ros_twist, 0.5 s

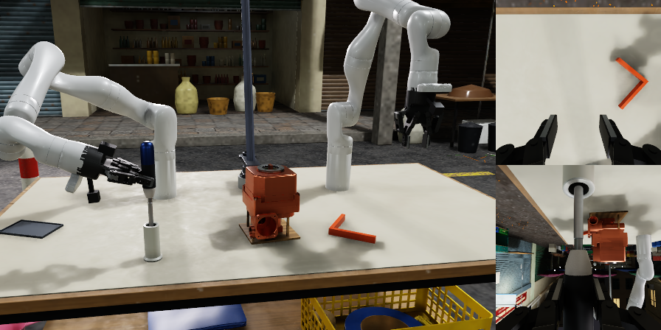R 555 -355 214, 0 94 -34, -100 0 0, 32. L 487 387 272, 1 -1 -100, 0 -100 1, 50. Camera 1592 -265 513, -96 15 -25, 16 99 0

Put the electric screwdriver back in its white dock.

right_twist: {linear: {x: 0.002, y: 0.001, z: -0.130}, angular: {x: 0.00, y: 0.00, z: 0.00}}
right_gripper: {position: 0.000}
left_twist: {linear: {x: 0.000, y: 0.000, z: 0.000}, angular: {x: 0.00, y: 0.00, z: 0.00}}
left_gripper: {position: 0.050}
